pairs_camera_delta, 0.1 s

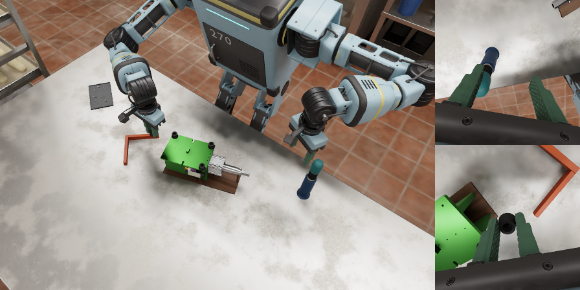R -231 -48 1170, -2 58 81, -78 -52 35, 22. L 250 21 1004, -2 58 81, -44 -73 52, 62. Base. Camera 1074, 2 -58 -81

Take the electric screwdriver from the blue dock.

R: position x=+24 y=+32 z=-31 rotation rx=-0.2 ry=-0.4 rz=-0.1 grip=-22 | L: position x=+47 y=+5 z=-1 rotation rx=+0.1 ry=-2.2 rz=-3.1
